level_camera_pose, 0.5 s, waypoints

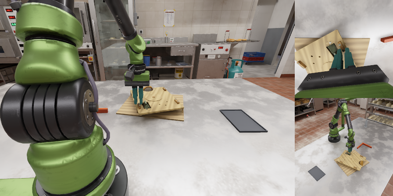R -41 255 519, 0 100 0, -100 0 3, 11. Camera 314, -1 43 90, 100 1 0
R490564380500600500400500503011

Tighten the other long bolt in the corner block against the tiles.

R489564379500600500427500432011
